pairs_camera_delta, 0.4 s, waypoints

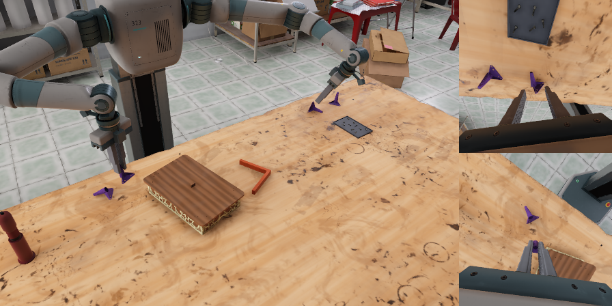R -363 48 1217, 0 79 61, 52 -53 67, 14. L 424 -255 1695, -38 53 76, -59 49 -64, 50. Base. Camera 1684, 0 -79 -62

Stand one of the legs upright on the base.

R: position x=+54 y=-16 z=+11 rotation rx=+0.0 ry=-16.6 rz=-12.6 grip=-14 | L: position x=+0 y=+0 z=+0 rotation rx=+0.1 ry=+0.0 rz=+0.0 | base forward=+0 left=+0 turn_left=+0.0
